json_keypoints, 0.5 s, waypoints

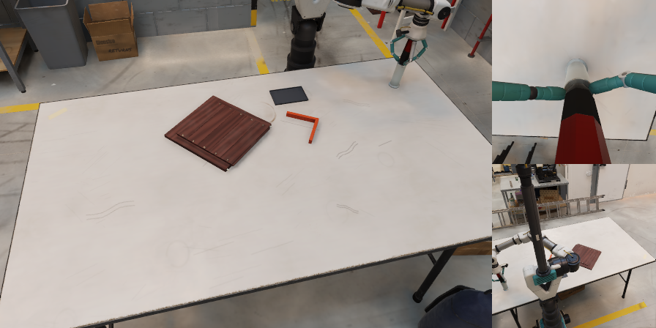R 356 314 857, 0 0 -100, -88 48 0, 27, tips 0 -17 166, 23 14 172, -14 8 165. Base. Camera 1505 -676 1783, -63 17 -76, 24 97 1
{"arm": {"points": [356.1, 314.3, 977.3, 376.7, 302.8, 857.3, 335.1, 325.6, 857.3], "thumb": [0.0, -17.0, 166.1], "index": [23.3, 13.9, 172.0], "middle": [-14.2, 8.0, 165.5]}, "base": [0.0, 0.0, 0.000]}

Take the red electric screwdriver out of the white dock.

{"arm": {"points": [355.1, 314.8, 977.6, 369.0, 307.2, 857.7, 341.2, 322.4, 857.6], "thumb": [0.0, -10.8, 164.0], "index": [18.0, 10.6, 168.0], "middle": [-9.3, 4.9, 163.8]}, "base": [0.0, -0.1, 0.000]}
